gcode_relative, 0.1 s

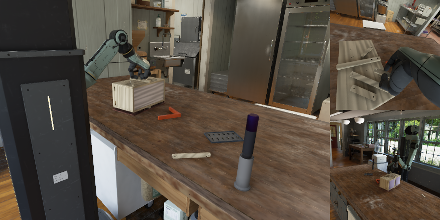R 107 -536 188, 31 -9 -95, -48 -87 -8, 3, tips 23 39 128, 24 69 131, 8 54 77, -13 51 68. Base. Camera -886 163 425, 70 -63 -32, -66 -75 2

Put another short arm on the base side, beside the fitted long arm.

G91 G1 X7.4 Y-3.6 Z-2.7 A0.0 B0.0 C0.0 S0.0
M100 (middle) 0.0 -0.5 1.1
